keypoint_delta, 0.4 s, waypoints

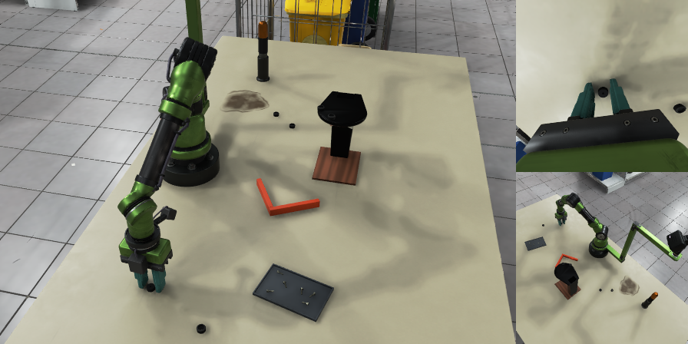R -236 884 760, -1 100 1, 96 1 -29, 30. Camera 898, 0 61 79, 100 1 0

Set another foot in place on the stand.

R500500500505501498496501502
